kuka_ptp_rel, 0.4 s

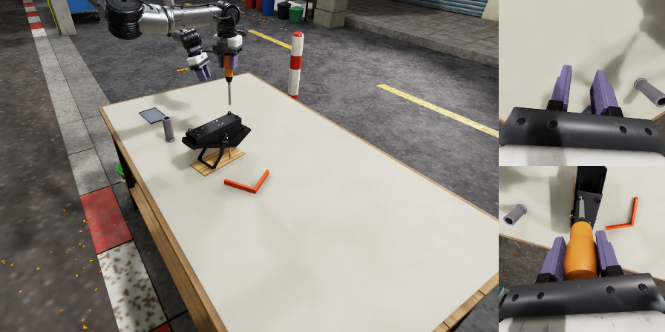R joints 64 14 -80 78 65 -88 -31, 553 -20 380, 0 1 -100, 100 5 0, 37. L joints -11 20 -33 118 -4 -85 44, 309 158 227, 31 6 -95, 10 -99 -3, 28. Torso joints 636. Base. Camera 1167 -1004 788, -37 70 -61, 88 47 0

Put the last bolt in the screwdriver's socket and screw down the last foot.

R: PTP_REL {A1 0.84, A2 -1.52, A3 1.06, A4 -8.25, A5 0.75, A6 1.48, A7 -4.93}
R: GRIP(0.0)
L: PTP_REL {A1 6.18, A2 5.89, A3 9.82, A4 2.60, A5 22.76, A6 -15.73, A7 -9.37}
